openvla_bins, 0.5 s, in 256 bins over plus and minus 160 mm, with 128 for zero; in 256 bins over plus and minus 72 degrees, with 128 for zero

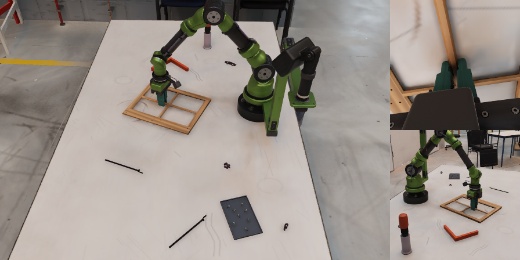R -143 -124 1621, 0 72 69, 42 -63 66, 12. Camera 1043, -1 -72 -69

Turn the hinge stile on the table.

129 128 128 128 130 130 81
